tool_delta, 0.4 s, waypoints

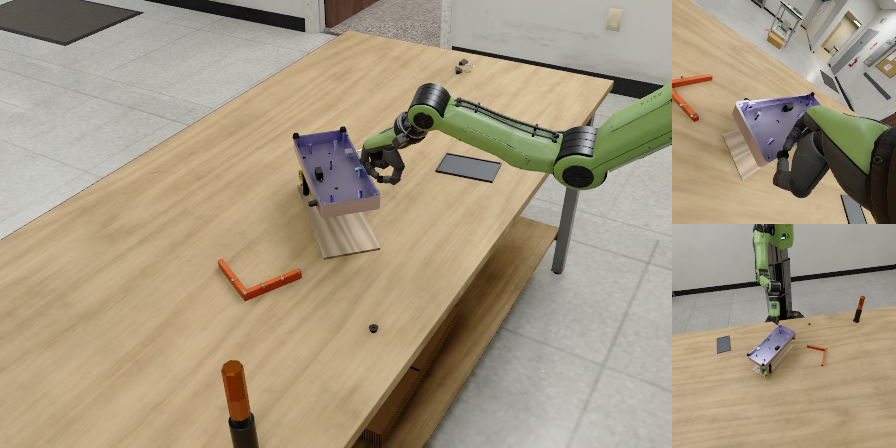R 66 768 1223, 1 100 0, -72 0 70, 5, tips 17 32 107, 18 59 108, 7 45 66, -10 41 59. Base. Camera 937, -2 58 81, 100 4 0

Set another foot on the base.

R497503500500500500495t501502499i500497499m500500500r500499500 B500500501
